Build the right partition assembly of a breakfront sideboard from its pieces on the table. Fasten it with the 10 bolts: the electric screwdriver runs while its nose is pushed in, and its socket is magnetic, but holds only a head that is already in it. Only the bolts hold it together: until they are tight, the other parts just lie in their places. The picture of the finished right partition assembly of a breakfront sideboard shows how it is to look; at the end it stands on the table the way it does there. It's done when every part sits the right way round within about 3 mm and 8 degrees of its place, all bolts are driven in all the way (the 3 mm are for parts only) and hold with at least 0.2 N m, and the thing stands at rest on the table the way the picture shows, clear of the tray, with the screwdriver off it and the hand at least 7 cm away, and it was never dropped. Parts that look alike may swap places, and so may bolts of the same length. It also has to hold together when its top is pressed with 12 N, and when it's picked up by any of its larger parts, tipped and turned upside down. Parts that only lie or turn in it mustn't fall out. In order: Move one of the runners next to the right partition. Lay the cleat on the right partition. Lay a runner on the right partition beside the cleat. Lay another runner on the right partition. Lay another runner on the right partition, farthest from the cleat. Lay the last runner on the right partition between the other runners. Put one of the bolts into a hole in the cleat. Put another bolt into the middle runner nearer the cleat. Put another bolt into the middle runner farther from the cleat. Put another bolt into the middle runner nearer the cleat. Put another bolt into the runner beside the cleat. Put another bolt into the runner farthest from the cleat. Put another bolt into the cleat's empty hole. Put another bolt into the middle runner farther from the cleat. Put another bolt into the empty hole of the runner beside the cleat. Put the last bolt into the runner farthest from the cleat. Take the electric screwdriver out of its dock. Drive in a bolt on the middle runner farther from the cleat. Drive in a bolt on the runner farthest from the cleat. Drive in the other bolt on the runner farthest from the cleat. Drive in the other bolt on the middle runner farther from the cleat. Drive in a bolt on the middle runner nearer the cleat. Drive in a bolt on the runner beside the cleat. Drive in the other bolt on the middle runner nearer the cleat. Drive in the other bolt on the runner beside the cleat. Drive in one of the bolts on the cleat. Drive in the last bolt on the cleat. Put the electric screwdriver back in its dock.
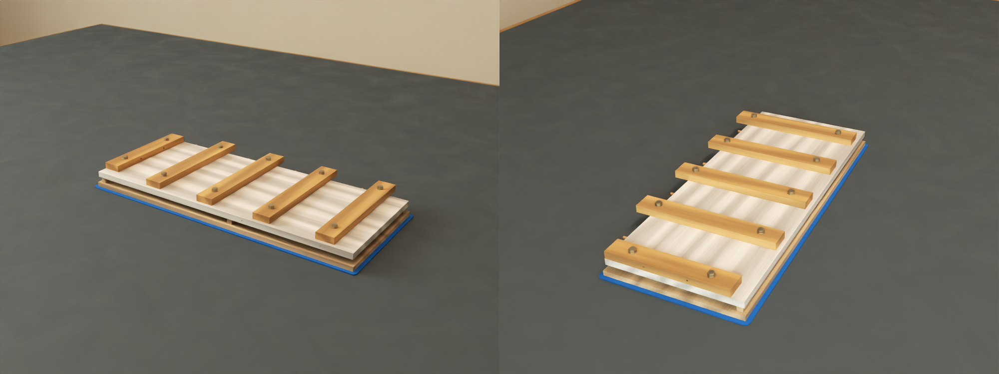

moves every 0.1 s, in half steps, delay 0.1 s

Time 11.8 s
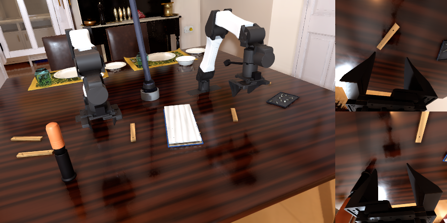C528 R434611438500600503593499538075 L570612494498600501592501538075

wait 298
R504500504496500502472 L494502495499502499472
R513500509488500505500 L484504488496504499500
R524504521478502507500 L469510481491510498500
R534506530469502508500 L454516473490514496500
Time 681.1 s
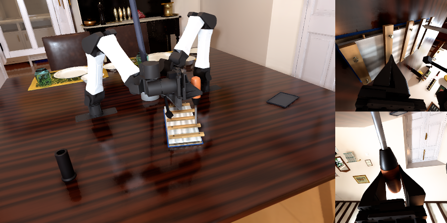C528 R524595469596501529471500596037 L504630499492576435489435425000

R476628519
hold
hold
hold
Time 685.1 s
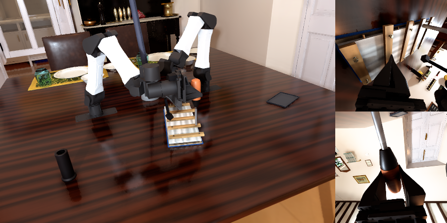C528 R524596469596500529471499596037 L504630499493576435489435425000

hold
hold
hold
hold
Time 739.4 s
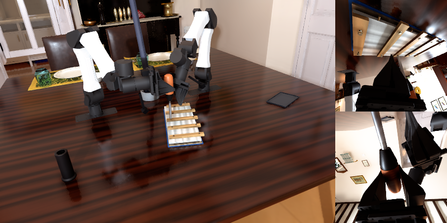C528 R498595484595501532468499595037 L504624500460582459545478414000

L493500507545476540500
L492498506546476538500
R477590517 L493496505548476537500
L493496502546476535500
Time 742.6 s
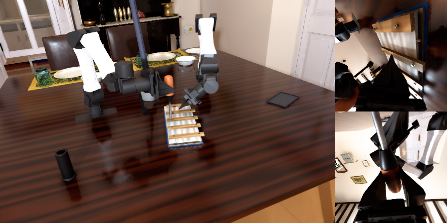C528 R498597484595501532468499595037 L503629501422562493559570460000

hold
hold
hold
hold
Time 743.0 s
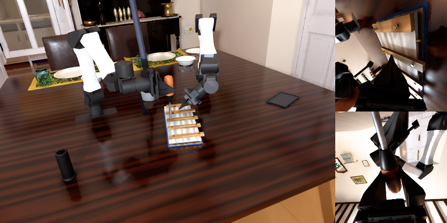C528 R498597484595501532468499595037 L503629501422562493559570460000

hold
hold
hold
hold
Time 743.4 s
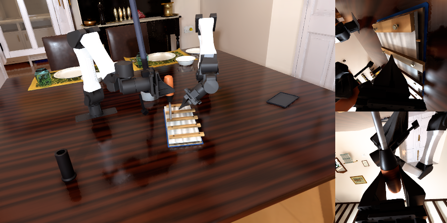C528 R498597484595501532468499595037 L503629501422562493559570460000

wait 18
R480586517526500531500
R485560511520500523500
R493528505509502511500
R499496501500500500500
R502466494491500489500
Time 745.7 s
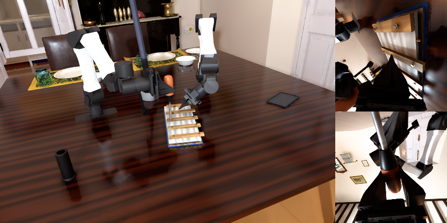C528 R498596484595500532468500595037 L503629501422562493559570460000

R505444494486500482500
R507422493480500474500
R507408493477500472500
R507398493475500470500
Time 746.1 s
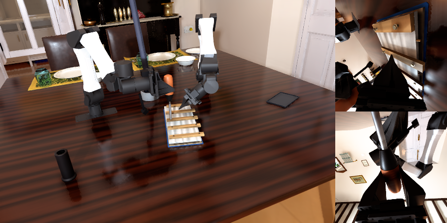C528 R498595483595500532468501595037 L503629501422562493559570460000

R505392494
R504392496477500469500
R503412508483496477500
R503430521489492485500
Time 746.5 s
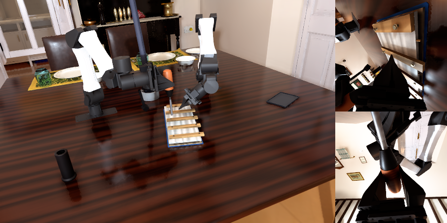C528 R498588484594495532468506595037 L503629501422562493559570460000

R498450538492488491500
R497464558494484492500
R493472568494482492500
R490476569495482493500
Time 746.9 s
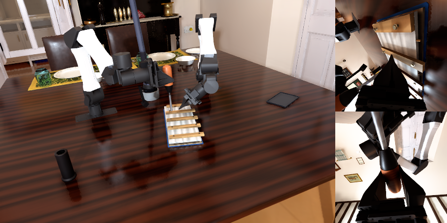C528 R498586491592497539461503592037 L503629501422562493559570460000

R492478557494484492500
R494480546492488488500
R497488527492492488500
R501494514494496489500
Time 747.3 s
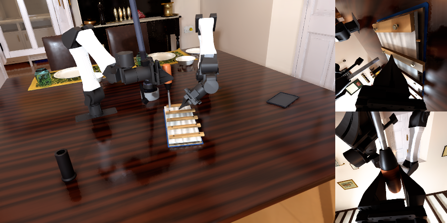C528 R496589501588498547453500588037 L503629501422562493559570460000

R506486502
hold
hold
hold
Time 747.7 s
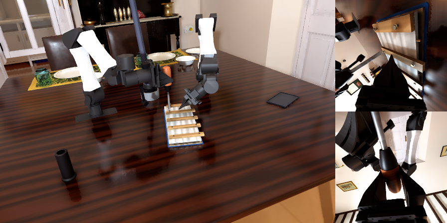C528 R496591502588499548452499588037 L503629501422562492559570460000

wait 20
R507474495491500486500
R509474492
R509474492488500487500
R510472495
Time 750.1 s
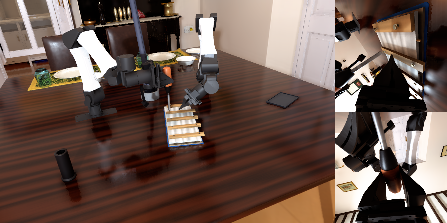C528 R496593501588499547453499588037 L503629501422562492559570460000

R510470495
R508474494491500486500
R504490498497500495500
R500506500501500501500
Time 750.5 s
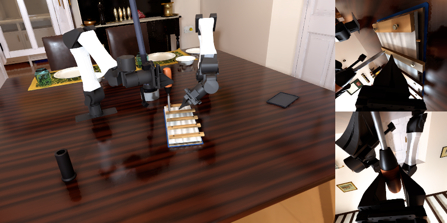C528 R496593501588500547453500588037 L503629501422562492559570460000

R499508501502500504500
hold
hold
hold
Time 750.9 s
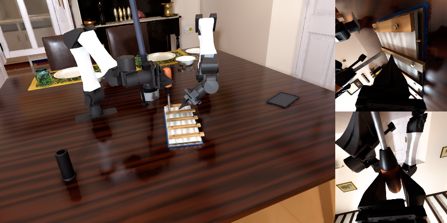C528 R496593501588500547453500588037 L503629501422562492559570460000

R500508500
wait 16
R503498497499502499500
R508486494495504493500
R509484492
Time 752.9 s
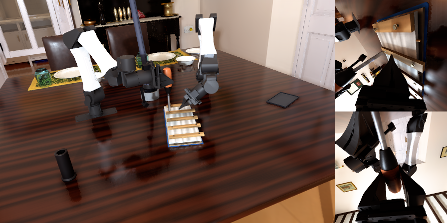C528 R496593501588500547453500588037 L503629501422562492559570460000

hold
R508484494494504492500
R510486495495504493500
R507496495497502497500
R501506499500502503500
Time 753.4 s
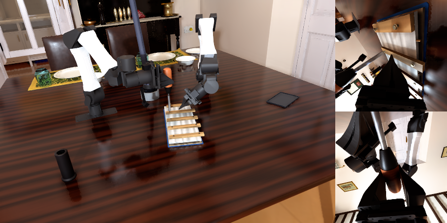C528 R497593501589500546454499589037 L503629501422562492559570460000

R501508499502502504500
hold
R501506499
hold
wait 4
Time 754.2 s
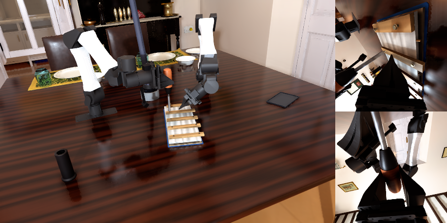C528 R497594501589501546454499589037 L503629501422562492559570460000

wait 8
R500508500
R497522500505502510500
R493538502510502516500
R489552506511500521500
R485564508516500525500
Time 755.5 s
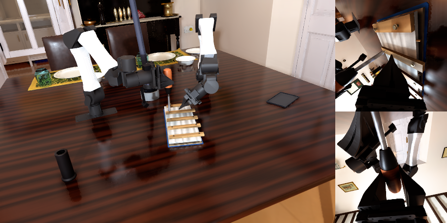C528 R496594501589501546454499589037 L503629501422562492559570460000

R482576511517502529500
R478586513520502531500
R477586511
hold
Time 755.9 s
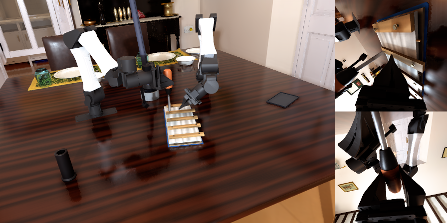C528 R496595501589501546454499589037 L503629501422562492559570460000

R478582513521500534500
R478584513
R478584513
hold
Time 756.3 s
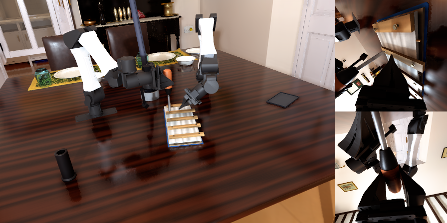C528 R496595501589501546454499589037 L503629501422562492559570460000

hold
R478584513
hold
hold
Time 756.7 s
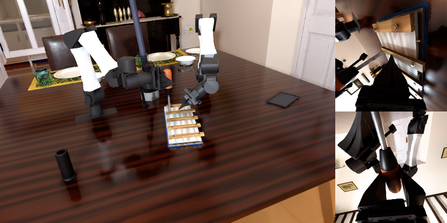C528 R496595501589501546454499589037 L503629501422562492559570460000

hold
R478586513
hold
hold
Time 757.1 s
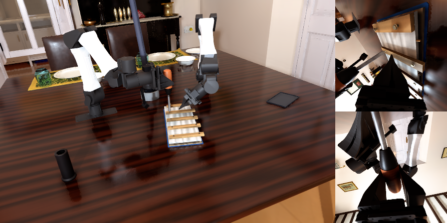C528 R496596501589501546454499589037 L503629501422562492559570460000

hold
hold
hold
hold
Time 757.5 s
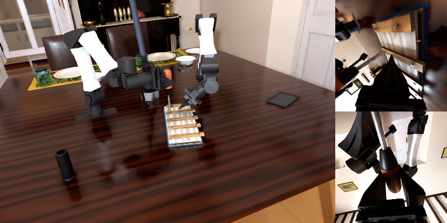C528 R496595501589501546454499589037 L503629501422562492559570460000

hold
hold
R475586513
hold
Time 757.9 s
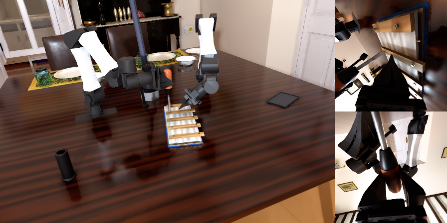C528 R496596501589501546454499589037 L503629501422562492559570460000

hold
hold
R477586514
hold
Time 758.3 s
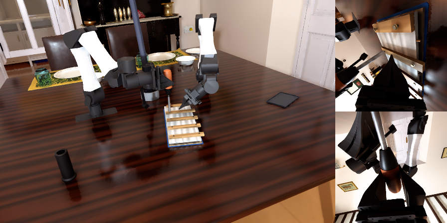C528 R496596501589501546454499589037 L503629501422562492559570460000

R477586511
hold
R477586514
hold
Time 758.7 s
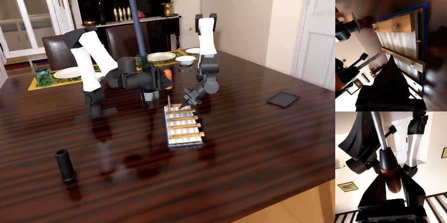C528 R496596501589501546454499589037 L503629501422562492559570460000

R475586513521502534500
hold
R477586511
hold
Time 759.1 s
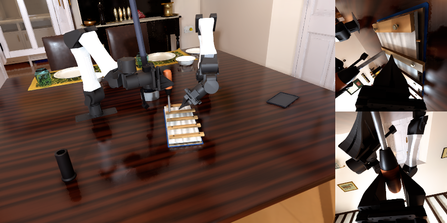C528 R496596501589501546454499589037 L503629501422562492559570460000

hold
R477588514
hold
hold
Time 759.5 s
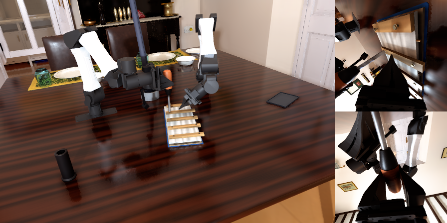C528 R496596502589501546454500589037 L503629501422562492559570460000

hold
hold
hold
hold
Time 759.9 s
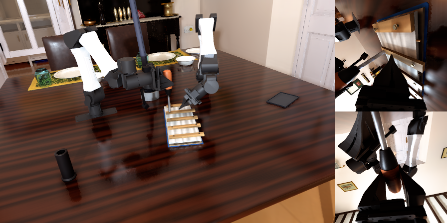C528 R496596502589501546454500589037 L503629501422562492559570460000

R477588511
hold
hold
hold
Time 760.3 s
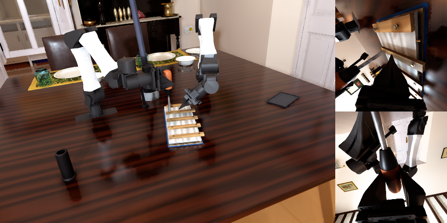C528 R496596501589501546454499589037 L503629501422562492559570460000

hold
hold
hold
hold
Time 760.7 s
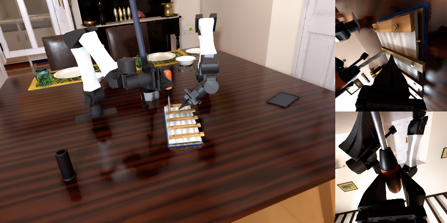C528 R496596501589501546454499589037 L503629501422562492559570460000

hold
hold
hold
hold
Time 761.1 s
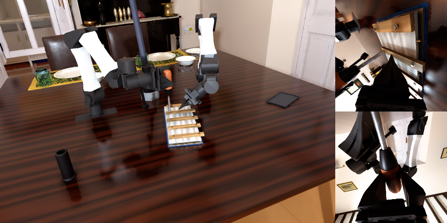C528 R496596501589501546454500589037 L503629501422562492559570460000

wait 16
R481574510519502530500
R488546505513502519500
R496514499505502507500
R501484496497500495500
R507458495492500485500
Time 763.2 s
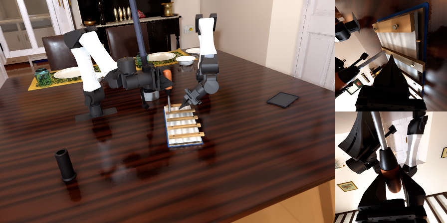C528 R496595501589500546454500589037 L503629501422562492559570460000

R508436494486500477500
R509420492483500471500
R509408492480500469500
R509400492481500467500
R507394493479500466500
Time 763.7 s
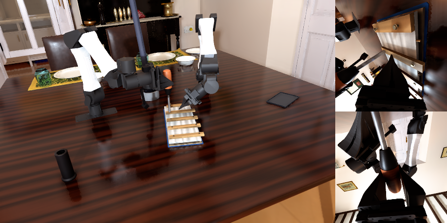C528 R496594501589499546454501589037 L503629501422562492559570460000

R504400498481498470500
R502420513487494478500
R503438530492490485500
R506452545494484489500 L519542509
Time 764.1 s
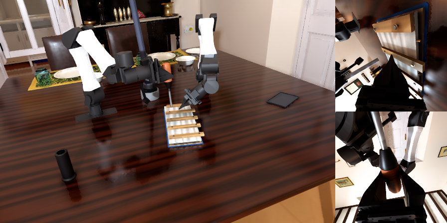C528 R496586502588495548453505588037 L503629501422562492559570460000

R505456561494480489500
R505456563493480486500
R505462561493482486500
R504478549494484489500
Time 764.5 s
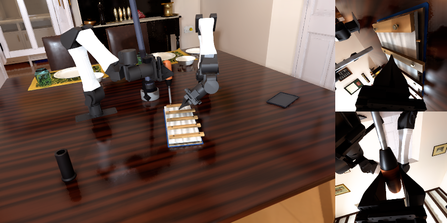C528 R497587513582497557443501582037 L503629501422562492559570460000

R504492535495488490500
R503496518
R503496508
R503488503
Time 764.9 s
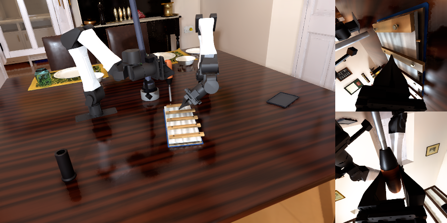C528 R497590519578498562438500578037 L503629501422562492559570460000

hold
hold
hold
R504472501
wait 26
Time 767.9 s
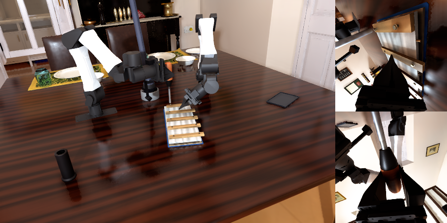C528 R497591519578499562438499578037 L503629501422562492559570460000

R508472497493502483500
R513470488495506485500
R515470486495508485500
hold
hold
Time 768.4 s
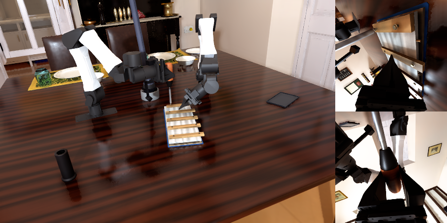C528 R498592518580499560440499580037 L503629501422562492559570460000

hold
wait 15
R508468497493500486500
R506470500493498486500
R505470497
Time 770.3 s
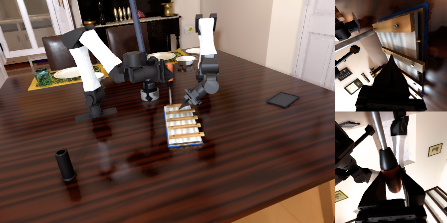C528 R497592518580500560440498580037 L503629501422562492559570460000

R508468497493498483500
R508472499
R507476498495498488500
R503488500497500495500
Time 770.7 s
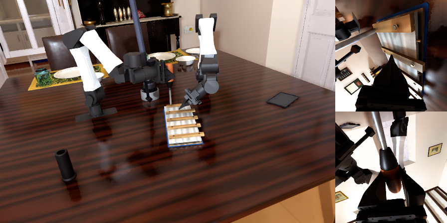C528 R498593518580500561439498580037 L503629501422562492559570460000

R500504503500500503500
R499508499502500504500
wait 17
R500500503500498500500
R502488504498496496500
R503486505498496493500
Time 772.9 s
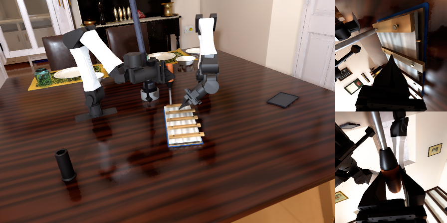C528 R497593518579500561439498579037 L503629501422562492559570460000

R503486505
R503486505
R502488507497496495500
R500494506497498497500
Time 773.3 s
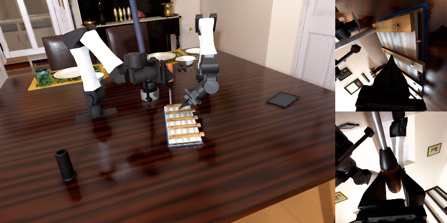C528 R497593519579500562438498579037 L503629501422562492559570460000

R499504499500500503500
R498508496500502503500
hold
hold
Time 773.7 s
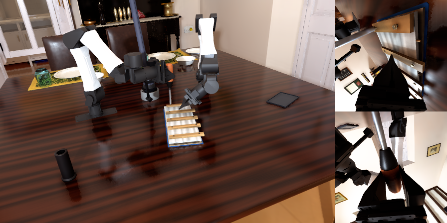C528 R497593519579500562438497579037 L503629501422562492559570460000

hold
hold
hold
hold
hold
